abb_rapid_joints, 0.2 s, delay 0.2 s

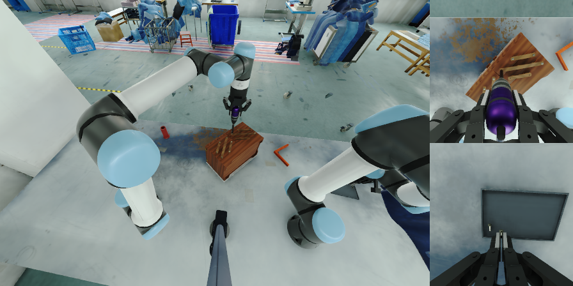R joints -67 7 132 139 90 -64, 348 -745 52, 1 0 -100, 5 100 0, 2. L joints 33 13 71 85 90 33, 484 -9 371, -1 1 -100, 0 -100 -1, 35. Camera -87 11 856, 60 9 -80, 15 -99 0
T_ROB_R: MoveAbsJ [-66.8,6.9,131.6,138.6,89.9,-64.0], vmax, fine, tool0;
T_ROB_R: g_MoveTo 2.2;
T_ROB_L: MoveAbsJ [32.6,13.5,71.4,84.5,90.2,32.7], vmax, fine, tool0;
T_ROB_L: g_MoveTo 35.5;

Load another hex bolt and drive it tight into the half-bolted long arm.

T_ROB_R: MoveAbsJ [-66.7,7.0,131.5,138.5,89.9,-64.0], vmax, fine, tool0;
T_ROB_R: g_MoveTo 0.6;
T_ROB_L: MoveAbsJ [32.6,13.3,71.7,84.7,90.2,32.7], vmax, fine, tool0;
T_ROB_L: g_MoveTo 25.7;
